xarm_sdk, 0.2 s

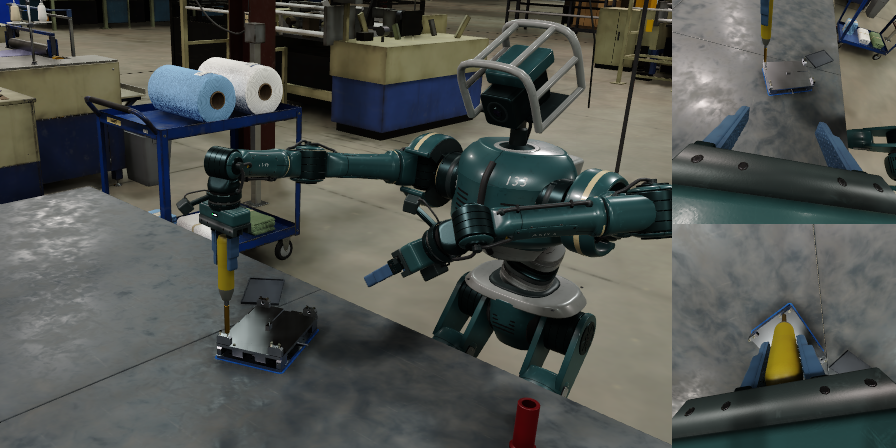R 614 -304 232, 0 0 -100, 1 -100 0, 34. L 513 48 296, 1 -78 -63, -100 -2 0, 90. Base. Camera 1440 791 816, -68 -65 -34, -70 72 3
right.set_servo_cartesian([614.2, -304.0, 232.3, 179.8, 0.0, 0.6])
right.set_gripper_position(264)
left.set_servo_cartesian([513.3, 47.9, 295.9, -180.0, -51.0, -89.1])
left.set_gripper_position(695)
base.move(0.0, 0.0, 0.0)

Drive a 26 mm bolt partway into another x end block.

right.set_servo_cartesian([612.5, -304.1, 233.3, 179.7, -0.1, 0.6])
right.set_gripper_position(1)
left.set_servo_cartesian([513.2, 47.9, 296.0, -180.1, -50.9, -88.9])
